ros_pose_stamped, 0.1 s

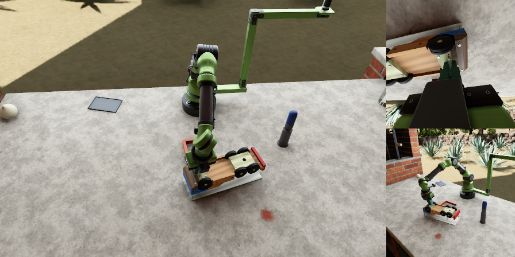R 467 -48 867, -26 -6 -96, 25 -97 -1, 7. Camera 1060 -115 1685, -70 6 -71, 7 100 1
pose: {position: {x: 0.4667, y: -0.0485, z: 0.8667}, orientation: {x: 0.983, y: 0.126, z: -0.132, w: 0.013}}
gripper: {position: 0.0067}

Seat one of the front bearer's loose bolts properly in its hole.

pose: {position: {x: 0.4660, y: -0.0481, z: 0.8648}, orientation: {x: 0.983, y: 0.127, z: -0.132, w: 0.014}}
gripper: {position: 0.0001}
